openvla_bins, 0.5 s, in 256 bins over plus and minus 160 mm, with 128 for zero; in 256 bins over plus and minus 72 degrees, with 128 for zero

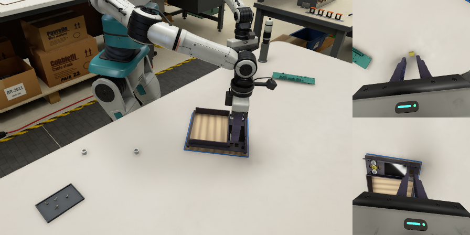R 196 57 999, 1 80 61, -18 60 -78, 18. L 292 -191 1350, 7 88 48, -93 23 -29, 36. Base. Camera 718, -1 -79 -61

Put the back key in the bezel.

129 139 138 130 126 130 18 128 128 128 128 128 128 73 128 128 128
